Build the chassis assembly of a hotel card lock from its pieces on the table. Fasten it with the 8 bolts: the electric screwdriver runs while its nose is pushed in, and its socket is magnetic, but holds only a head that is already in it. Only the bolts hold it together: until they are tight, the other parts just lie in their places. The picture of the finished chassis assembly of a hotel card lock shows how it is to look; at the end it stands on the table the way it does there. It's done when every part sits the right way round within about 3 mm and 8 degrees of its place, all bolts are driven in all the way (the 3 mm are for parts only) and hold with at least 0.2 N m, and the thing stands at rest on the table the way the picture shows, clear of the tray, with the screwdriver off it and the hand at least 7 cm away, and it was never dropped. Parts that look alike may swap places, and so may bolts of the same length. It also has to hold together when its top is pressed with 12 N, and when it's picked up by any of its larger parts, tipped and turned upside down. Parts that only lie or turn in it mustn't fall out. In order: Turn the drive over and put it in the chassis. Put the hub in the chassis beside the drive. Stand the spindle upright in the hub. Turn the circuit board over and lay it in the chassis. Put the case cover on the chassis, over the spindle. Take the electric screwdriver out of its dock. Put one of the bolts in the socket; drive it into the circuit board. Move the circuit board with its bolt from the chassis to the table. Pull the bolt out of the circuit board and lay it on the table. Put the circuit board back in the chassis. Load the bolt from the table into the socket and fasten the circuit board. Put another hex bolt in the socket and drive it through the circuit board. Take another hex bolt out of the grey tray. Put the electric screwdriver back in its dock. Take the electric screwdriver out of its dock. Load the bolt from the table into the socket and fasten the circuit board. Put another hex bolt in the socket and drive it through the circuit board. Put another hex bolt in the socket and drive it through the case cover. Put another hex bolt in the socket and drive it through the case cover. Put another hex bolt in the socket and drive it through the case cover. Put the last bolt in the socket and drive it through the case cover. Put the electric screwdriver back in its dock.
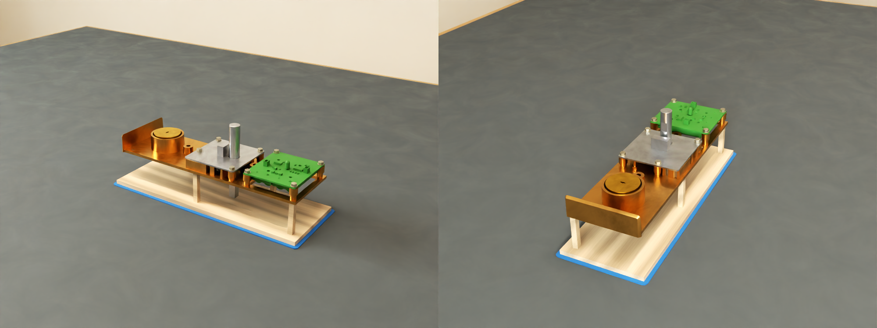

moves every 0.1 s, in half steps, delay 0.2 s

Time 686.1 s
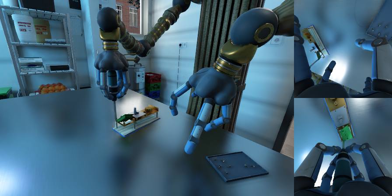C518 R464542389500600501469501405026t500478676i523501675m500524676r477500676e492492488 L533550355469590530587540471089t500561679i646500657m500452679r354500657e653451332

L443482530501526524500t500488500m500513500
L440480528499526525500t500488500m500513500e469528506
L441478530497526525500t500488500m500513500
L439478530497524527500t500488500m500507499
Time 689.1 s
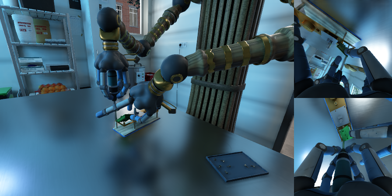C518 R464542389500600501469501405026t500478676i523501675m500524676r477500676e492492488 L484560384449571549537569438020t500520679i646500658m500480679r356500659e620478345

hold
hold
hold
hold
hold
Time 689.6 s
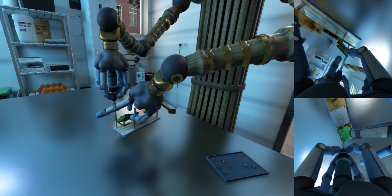C518 R464542389500600501469501405026t500478676i523501675m500524676r477500676e492492488 L484560384449571549537569438020t500520679i646500658m500480679r356500659e620478345

hold
hold
hold
hold
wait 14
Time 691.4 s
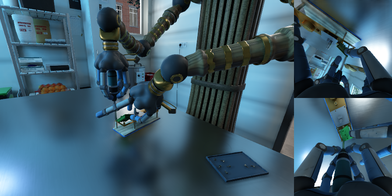C518 R464542389500600501469501405026t500478676i523501675m500524676r477500676e492492488 L484560384449571549537569438020t500520679i646500658m500480679r356500659e620478345

hold
hold
hold
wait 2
Rm500463473
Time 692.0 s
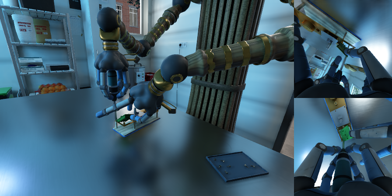C518 R464542389500600501469501405026t500478676i523501675m500524676r477500676e492492488 L484560384449571549537569438020t500520679i646500658m500480679r356500659e620478345

hold
hold
hold
Rm499463473
hold
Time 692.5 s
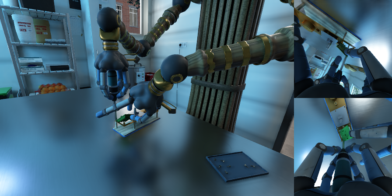C518 R464542389500600501469501405026t500478676i523500675m501524676r477500676e492492488 L484560384449571549537569438020t500520679i646500658m500480679r356500659e620478345

hold
hold
hold
hold
hold
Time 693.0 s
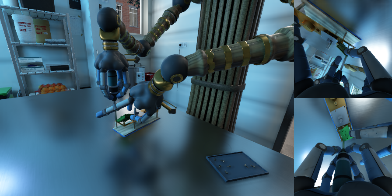C518 R464542389500600501469501405026t500478676i523500675m501524676r477500676e492492488 L484560384449571549537569438020t500520679i646500658m500480679r356500659e620478345

hold
hold
hold
hold
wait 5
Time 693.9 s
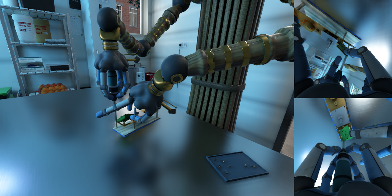C518 R464542389500600501469501405026t500478676i523500675m501524676r477500676e492492488 L484560384449571549537569438020t500520679i646500658m500480679r356500659e620478345

hold
hold
Rr534502476
hold
Rt499520487
hold
Ri468502477
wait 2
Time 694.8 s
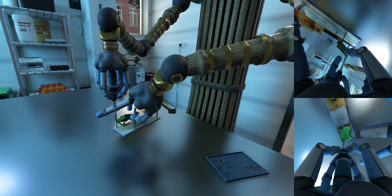C518 R464542389500600501469501405026t500478676i523501675m501524676r477500676e492492488 L484560384449571549537569438020t500520679i646500658m500480679r356500659e620478345

hold
hold
hold
hold
hold
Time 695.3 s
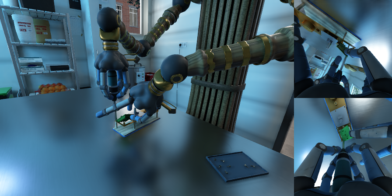C518 R464542389500600501469501405026t500478676i523501675m500524676r477500676e492492488 L484560384449571549537569438020t500520679i646500658m500480679r356500659e620478345

hold
hold
hold
hold
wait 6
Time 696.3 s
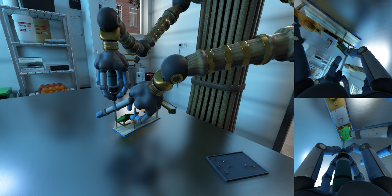C518 R464542389500600501469501405026t500478676i523501675m500524676r477500676e492492488 L484560384449571549537569438020t500520679i646500658m500480679r356500659e620478345

hold
hold
hold
hold
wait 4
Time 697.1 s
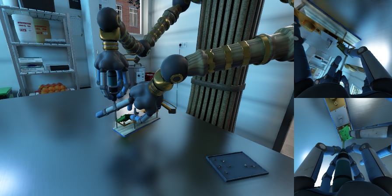C518 R464542389500600501469501405026t500478676i523501675m500524676r477500676e492492488 L484560384449571549537569438020t500520679i646500658m500480679r356500659e620478345

hold
hold
hold
hold
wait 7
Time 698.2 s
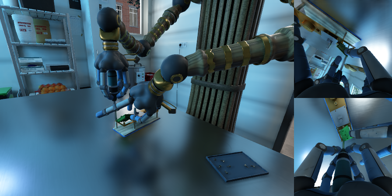C518 R464542389500600501469501405026t500478676i523501675m500524676r477500676e492492488 L484560384449571549537569438020t500520679i646500658m500480679r356500659e620478345

hold
L501500504
L497504507
L496506509500498500500
L496506509
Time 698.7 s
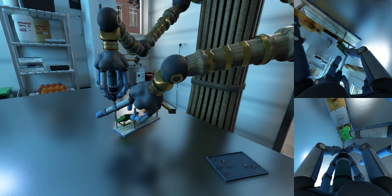C518 R464542389500600501469501405026t500478676i523501675m500524676r477500676e492492488 L484560385449571549537569438020t500520679i646500658m500480679r356500659e619478345

L495506507500498500500
L495506507500496502500
L496506509
L496506509500498500500
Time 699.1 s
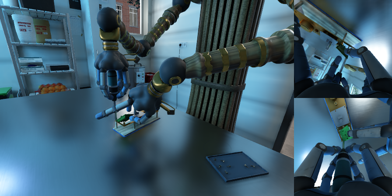C518 R464542389500600501469501405026t500478676i523501675m500524676r477500676e492492488 L483562386448571548538569438020t500520679i646500658m500480679r356500659e619480346

L495506507500498500500
L495504507
L495504507
L497504507
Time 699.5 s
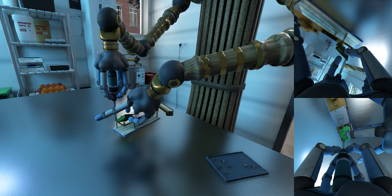C518 R464542389500600501469501405026t500478676i523501675m500524676r477500676e492492488 L482564387447570547538570439020t500520679i646500658m500480679r356500659e618481347

L497504507
L497504507
L497504507
L497502505
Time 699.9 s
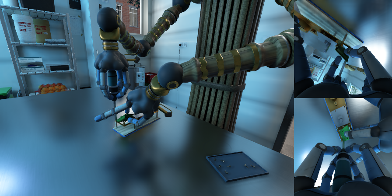C518 R464542389500600501469501405026t500478676i523501675m500524676r477500676e492492488 L481565388447570547538570439020t500520679i646500658m500480679r356500659e617482348

hold
L499498504
hold
hold
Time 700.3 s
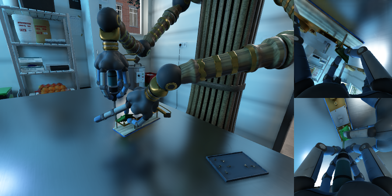C518 R464542389500600501469501405026t500478676i523501675m500524676r477500676e492492488 L480566388447570547538570439020t500520679i646500658m500480679r356500659e616482348

hold
hold
Rr534503476
hold
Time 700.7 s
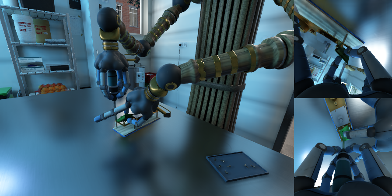C518 R464542389500600501469501405026t500478676i523501675m500524676r477500676e492492488 L480566388447570547538570439020t500520679i646500658m500480679r356500659e616482348

hold
hold
hold
hold
Lt500498500m500502500r498500498
